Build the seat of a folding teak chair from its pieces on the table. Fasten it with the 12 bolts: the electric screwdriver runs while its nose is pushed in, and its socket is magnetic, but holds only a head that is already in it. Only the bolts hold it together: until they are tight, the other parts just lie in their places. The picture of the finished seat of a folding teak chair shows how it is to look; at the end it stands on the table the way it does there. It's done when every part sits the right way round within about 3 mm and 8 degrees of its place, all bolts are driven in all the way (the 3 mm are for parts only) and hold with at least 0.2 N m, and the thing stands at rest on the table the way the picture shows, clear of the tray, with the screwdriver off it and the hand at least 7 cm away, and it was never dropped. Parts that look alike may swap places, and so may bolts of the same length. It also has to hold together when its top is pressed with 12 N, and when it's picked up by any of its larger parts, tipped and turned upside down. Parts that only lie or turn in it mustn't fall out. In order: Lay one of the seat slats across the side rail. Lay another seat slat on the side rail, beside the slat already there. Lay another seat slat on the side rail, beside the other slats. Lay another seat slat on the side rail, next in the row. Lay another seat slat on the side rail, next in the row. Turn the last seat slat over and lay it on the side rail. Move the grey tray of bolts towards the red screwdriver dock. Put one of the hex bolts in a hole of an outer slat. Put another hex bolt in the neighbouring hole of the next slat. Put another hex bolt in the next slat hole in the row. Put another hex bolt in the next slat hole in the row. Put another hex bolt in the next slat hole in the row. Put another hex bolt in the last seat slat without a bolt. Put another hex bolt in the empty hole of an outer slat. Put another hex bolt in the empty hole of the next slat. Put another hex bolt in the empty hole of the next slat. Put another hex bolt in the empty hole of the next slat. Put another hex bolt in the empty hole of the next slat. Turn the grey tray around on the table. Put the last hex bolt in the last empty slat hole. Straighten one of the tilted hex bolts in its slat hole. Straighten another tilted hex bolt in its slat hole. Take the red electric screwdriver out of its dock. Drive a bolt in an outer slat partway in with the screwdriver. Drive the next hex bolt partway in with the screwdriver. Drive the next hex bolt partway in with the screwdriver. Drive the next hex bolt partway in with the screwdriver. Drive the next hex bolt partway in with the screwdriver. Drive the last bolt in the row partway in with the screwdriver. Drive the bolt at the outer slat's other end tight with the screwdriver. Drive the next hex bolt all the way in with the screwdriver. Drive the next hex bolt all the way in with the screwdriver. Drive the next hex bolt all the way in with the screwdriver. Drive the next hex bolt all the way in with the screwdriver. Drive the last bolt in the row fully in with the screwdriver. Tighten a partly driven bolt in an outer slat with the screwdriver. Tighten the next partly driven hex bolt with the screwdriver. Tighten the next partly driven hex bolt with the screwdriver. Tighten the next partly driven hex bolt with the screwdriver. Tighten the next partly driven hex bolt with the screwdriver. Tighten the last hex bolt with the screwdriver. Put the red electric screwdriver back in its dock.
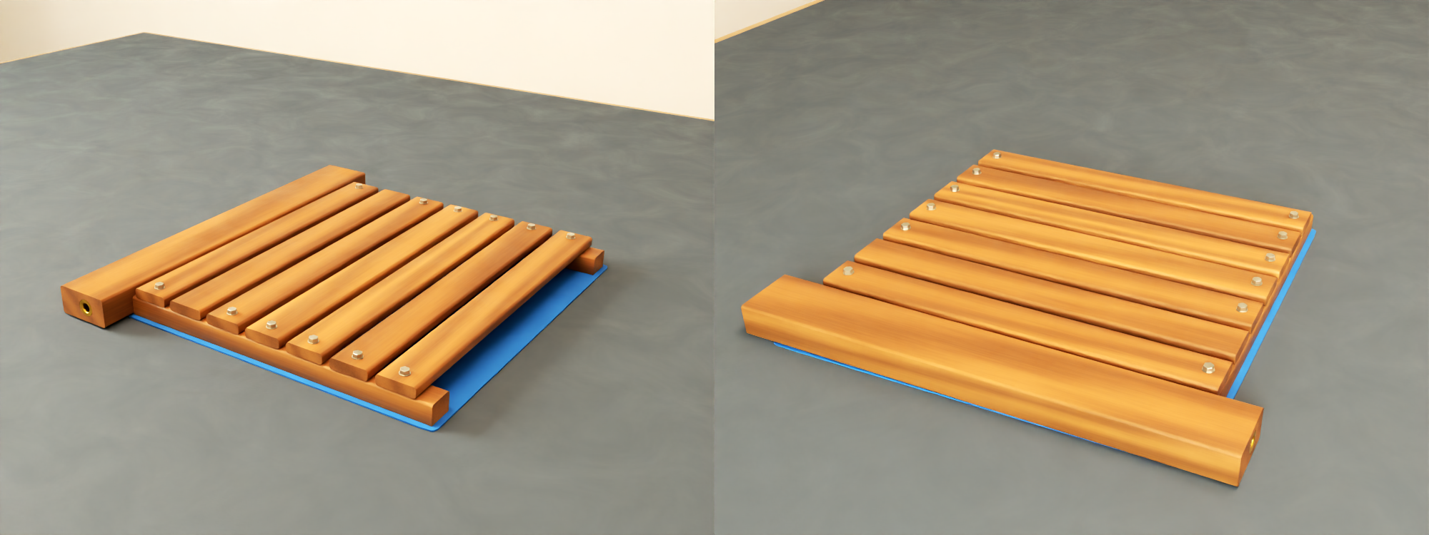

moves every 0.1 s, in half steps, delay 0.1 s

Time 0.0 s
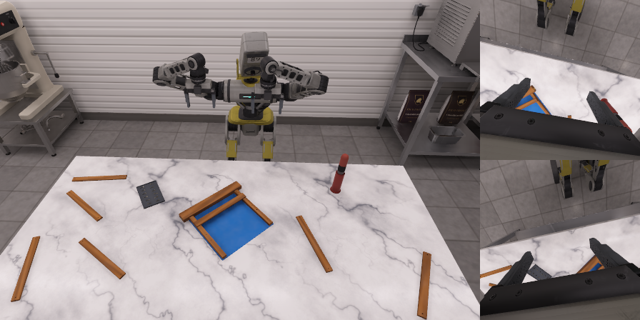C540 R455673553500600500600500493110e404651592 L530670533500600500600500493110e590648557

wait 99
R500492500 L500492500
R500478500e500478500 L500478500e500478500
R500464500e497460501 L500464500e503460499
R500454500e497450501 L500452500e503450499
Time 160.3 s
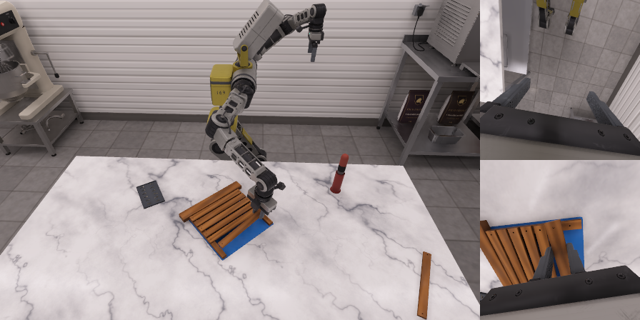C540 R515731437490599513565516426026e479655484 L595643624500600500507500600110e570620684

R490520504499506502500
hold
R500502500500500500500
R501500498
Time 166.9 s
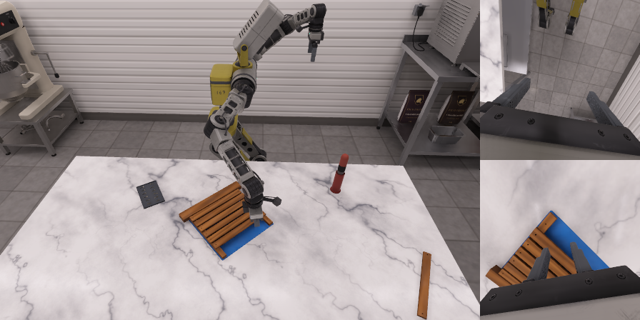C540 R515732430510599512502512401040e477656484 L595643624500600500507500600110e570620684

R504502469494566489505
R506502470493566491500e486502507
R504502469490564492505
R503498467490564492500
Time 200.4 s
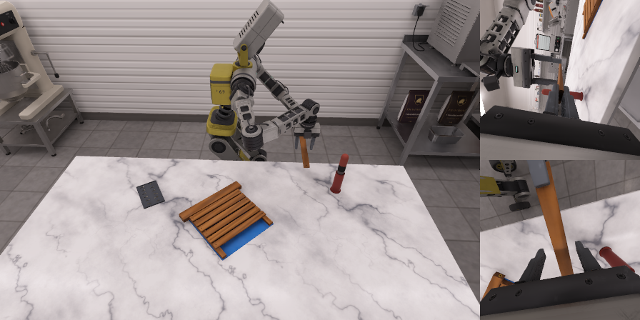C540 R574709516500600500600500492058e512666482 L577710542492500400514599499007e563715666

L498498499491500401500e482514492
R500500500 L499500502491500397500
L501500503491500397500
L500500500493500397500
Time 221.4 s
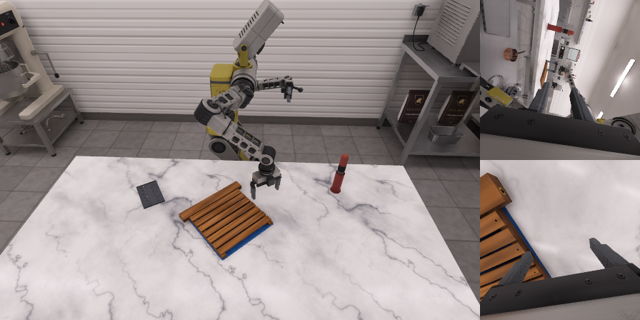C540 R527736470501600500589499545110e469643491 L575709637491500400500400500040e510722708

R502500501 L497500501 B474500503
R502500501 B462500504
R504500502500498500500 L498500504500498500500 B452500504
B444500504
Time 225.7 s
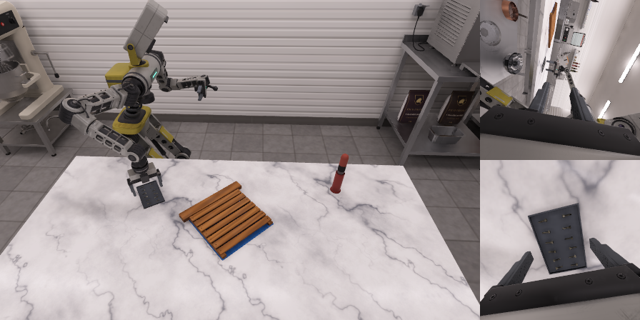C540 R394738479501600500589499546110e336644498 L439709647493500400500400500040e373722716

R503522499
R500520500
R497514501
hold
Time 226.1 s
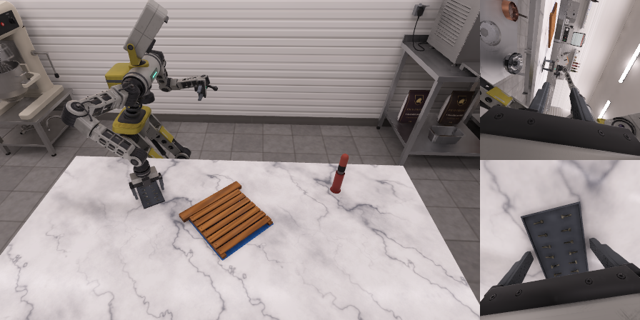C540 R395743479500600500589499546110e339646496 L439709647493500400500400500040e373722716

hold
R502500501500500500490
hold
hold
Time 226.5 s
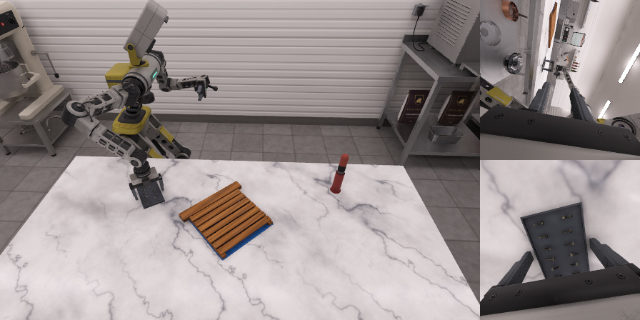C540 R395744480500600500589500546109e339646496 L439709647493500400500400500040e373722716

hold
R500500500500500500460
R501500498500500500460
R499500497500500500490
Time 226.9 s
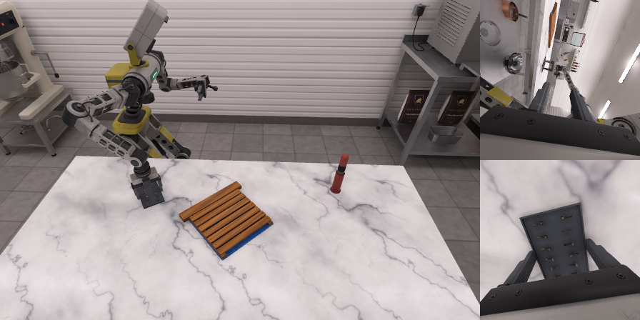C540 R395744480500600500589500546095e339646496 L439709647493500400500400500040e373722716

R499500497500500500490
R498500499500500500490
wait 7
R501496498
R500488500
R500474500
R502458501
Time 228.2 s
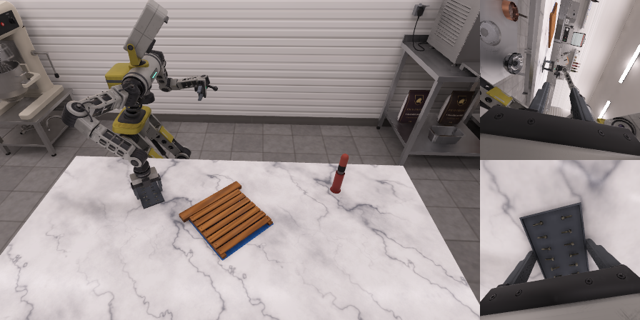C540 R395743479500600501589500546096e339646496 L439709647493500400500400500040e373722716

R506446502500496500500
R516450509500492500500
R527460518498488499500
R540474529500482500500e512512492
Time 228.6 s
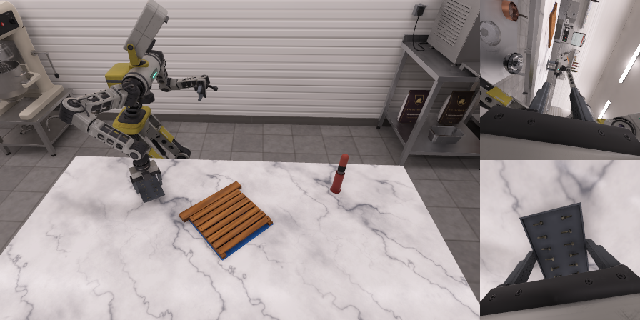C540 R397734481500600500587500550096e336643498 L439709647493500400500400500040e373722716

R552484537500478500500
R561490541501474498500
R562494543501472498500
R560494542500472500500
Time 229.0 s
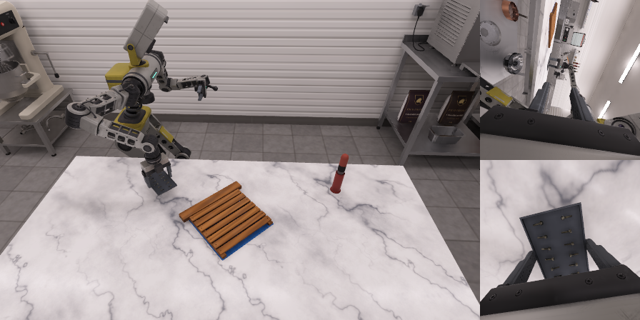C540 R409732489500600501576500565096e342647495 L439709647493500400500400500040e373722716

R560494542500472500500
R561494541499472497500
R559494540501474498500
R556494538500476500500
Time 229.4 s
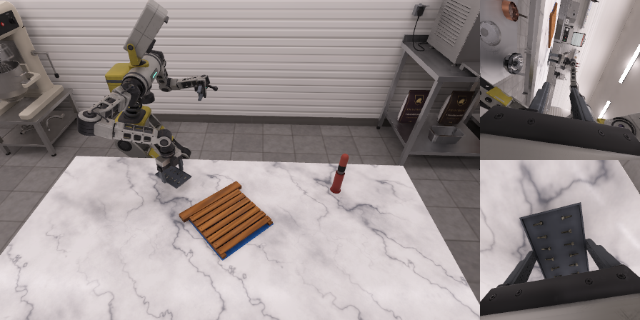C540 R422732498500600500561500580096e352653491 L439709647493500400500400500040e373722716

R553494535500478500500
R544494529501480498500
R534494523499484497500
R524494516498490499500
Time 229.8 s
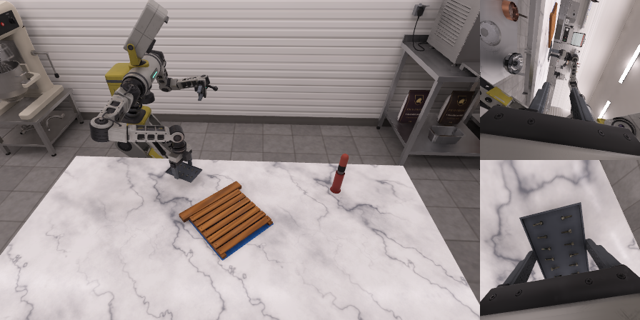C540 R433732505500600501547499588096e363659489 L439709647493500400500400500040e373722716

R515494511500494500500
R507494505
hold
hold
hold
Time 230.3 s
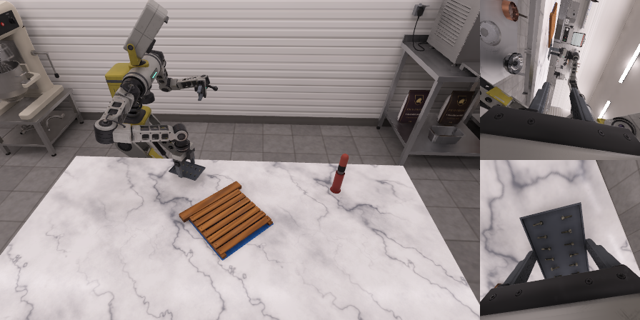C540 R436732507500600500543499590096e367661489 L439709647493500400500400500040e373722716

B501500500
B506500500
B515500500
B524500500
B533500500
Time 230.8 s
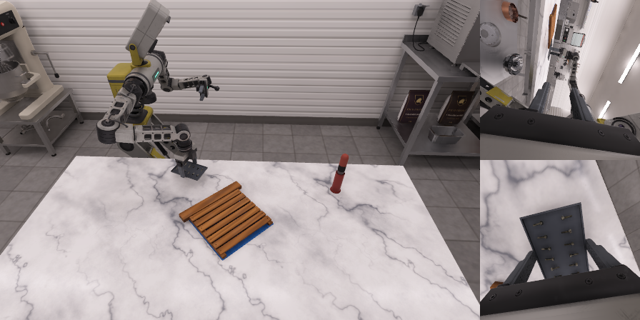C540 R440731506500600500543499590096e370661489 L443709646493500400500400500040e376722716

B541500500
B548500500
B554500500
B559500500
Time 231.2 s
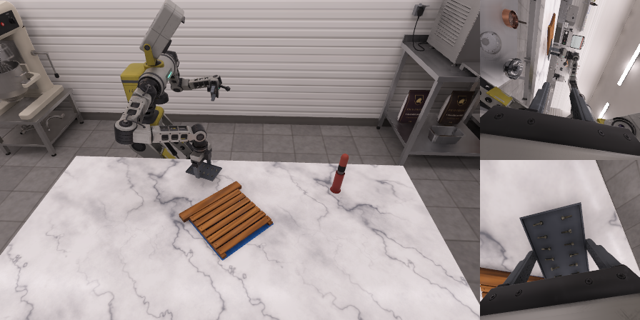C540 R459732505500600500543499590096e387661488 L462709645493500400500400500040e393722714

B563500501
B566500501
B568500500
B568500500
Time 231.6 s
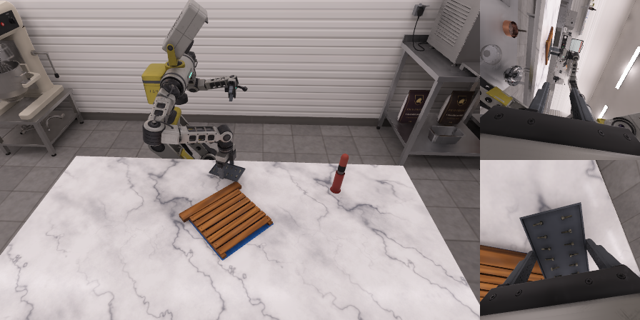C540 R488732503500600500543499590096e415661486 L490709643493500400500400500040e421722712

B566500500
B564500500
B561500500
B556500500
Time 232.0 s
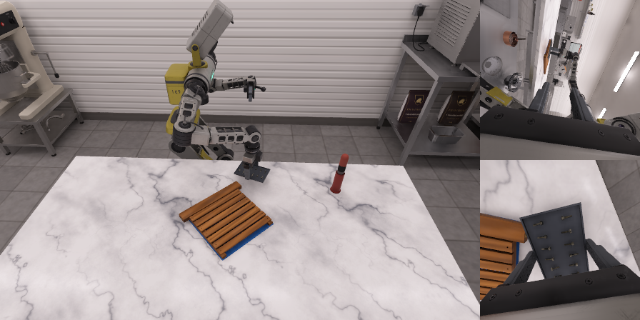C540 R517732501500600500543499590096e445661484 L520709641493500400500400500040e450722710

B550500500
B544500500
B536500500
B528500500
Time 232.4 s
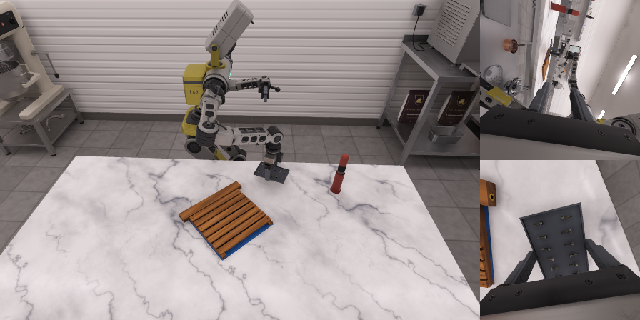C540 R538732499500600500543500590096e468661482 L541709640493500400500400500040e473722709

B519500500
B510500500
hold
hold
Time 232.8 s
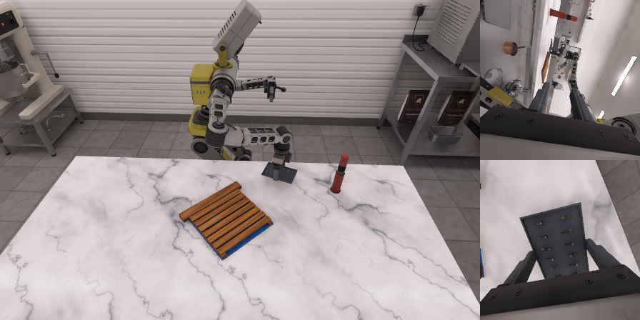C540 R546732499500600500543500590096e477661481 L548709639493500400500400500040e482722708

hold
hold
hold
hold
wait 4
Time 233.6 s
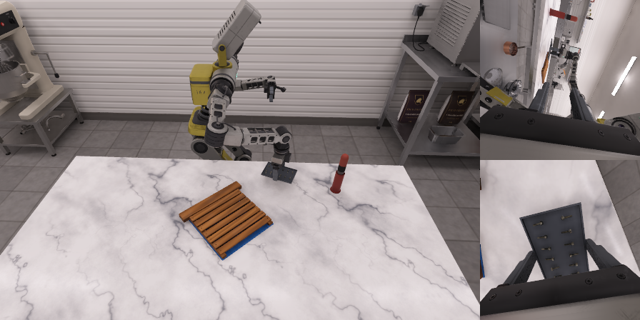C540 R545732499500600500543499590096e476661481 L548709639493500400500400500040e482722708

R501494503
R503494503 L500500500 B500500498
R505494504500498500500 L501500498 B500500494
R505494504 L502500494500502500500 B500500491
R508494506500498500500 L502500494 B500500489
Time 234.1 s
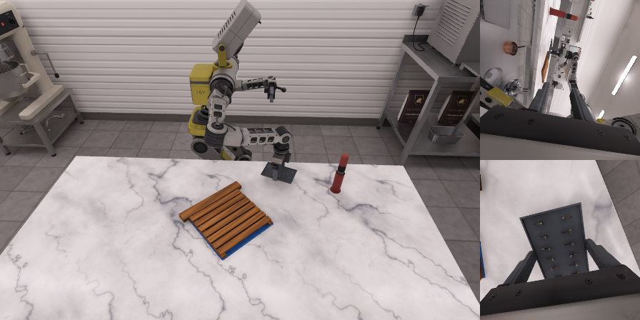C540 R545732499500600501543499590096e476662481 L549709638491500400500400500040e483723708

R514492508500496500500 L502500494500502500500 B500500487
R517492511500496500500 L500500494500502500500 B500500484
R520494515500496500500 L500500496500504500500 B500500482
R522494516499494497500 L500500496 B500500481
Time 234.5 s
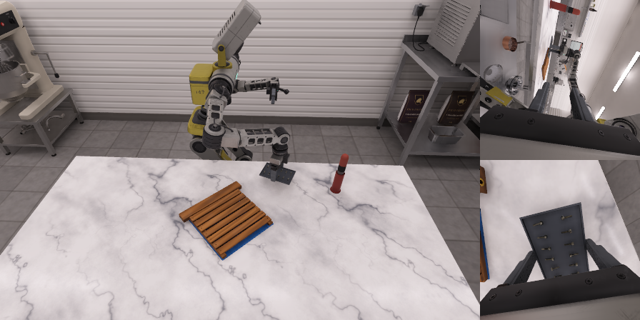C540 R543732497500600501545500589096e474663481 L550709633485500401500400500040e489723707

R526494520499492497500 L502500496 B500500480
R528494520500492500500 L502498496 B500500478
R532494522500492500500 B500500478
R532494522500492500500 L499500497500502500500 B500500478
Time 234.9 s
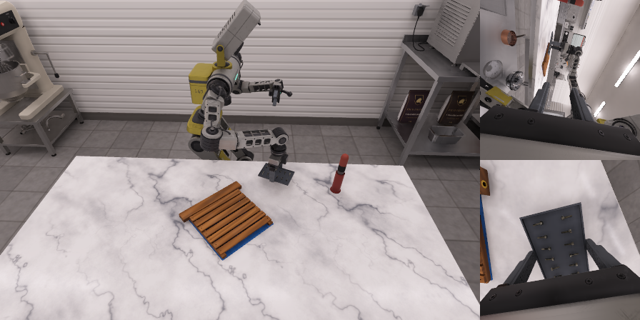C540 R541732497500600500546500589096e471667481 L552709626478500402500400500040e496723705

R534494523500492500500 B500500478
R534494523500492500500 B500500478
R534492523501492498500 L499500502 B500500479
R532492522501492498500 L500500504 B500500481
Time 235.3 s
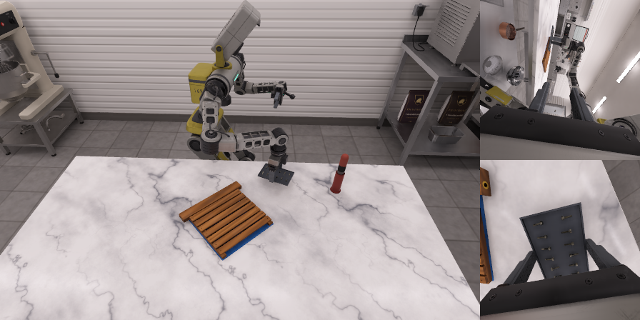C540 R541732496500600501546500589096e471670481 L552709620470500404500400500040e503723702

R530494521500492500500 L500500504500498500500 B500500483
R530494521500492500500 L500500506 B500500485
R526494520498494499500 L498500506500498500500 B500500487
R524494516498494499500 L498500506 B500500489
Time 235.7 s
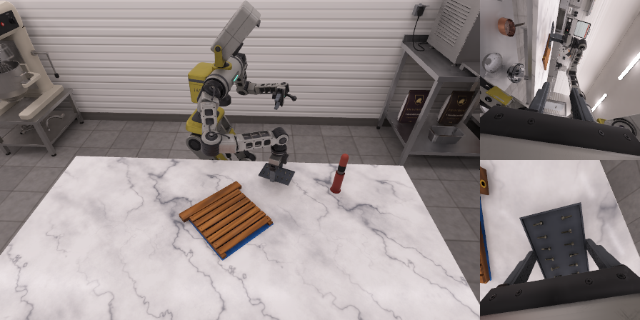C540 R542732497500600501545499589096e471673482 L552709617466500406500400500040e507723701

R520494515500494500500 L500500506498498499500 B500500492
R517494511 L499498508 B500500495
R513494510500498500500 L499498508500498500500
R510494508500496500500 L499500508500496500500
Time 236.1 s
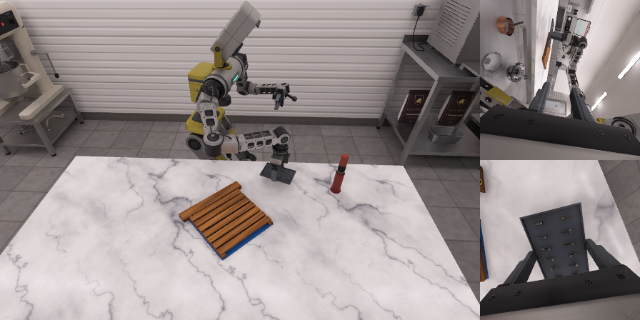C540 R544732498500600500545500590096e473675483 L552709617466499406500400501040e508723700

R507492505 L500500506
R505492504 L500500504
hold
R500494500 L499500502
